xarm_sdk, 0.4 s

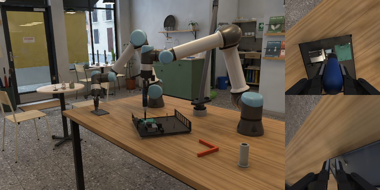R 549 -562 49, 25 35 -91, -52 -74 -42, 12. L 453 -72 227, 5 -5 -100, -61 -79 0, 32. Camera 1423 1109 567, -61 -76 -22, -78 63 -3
right.set_servo_cartesian([549.0, -562.4, 48.8, -154.9, -0.1, -35.2])
right.set_gripper_position(119)
left.set_servo_cartesian([453.0, -72.2, 227.3, 179.8, -4.0, -37.4])
left.set_gripper_position(322)

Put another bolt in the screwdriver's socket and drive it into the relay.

left.set_servo_cartesian([453.3, -71.2, 225.1, 179.8, -4.0, -37.4])
left.set_gripper_position(0)
